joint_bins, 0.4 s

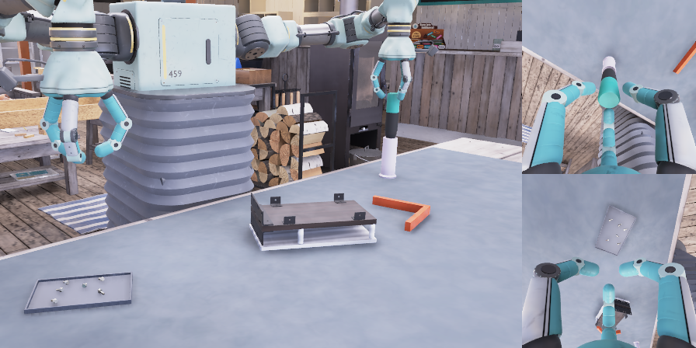R joints 100 54 -92 77 -127 120 14, 545 -412 215, 0 0 -100, -85 53 0, 32, tips 0 -24 133, 21 12 133, -21 12 133. L joints 126 88 -108 113 -131 133 -42, 339 493 233, 0 0 -100, 95 -32 0, 47, tips 0 31 146, 27 -16 147, -27 -16 147. Torso joints 312. Base. Camera 1268 -629 389, -78 57 -26, 59 81 1

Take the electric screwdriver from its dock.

128 128 128 128 128 128 128 57 128 128 128 128 128 128 128 128 128 105 133 119 134 140 82 154 84 128 128 128 128 128 128 128 128 128 128 128 128 128
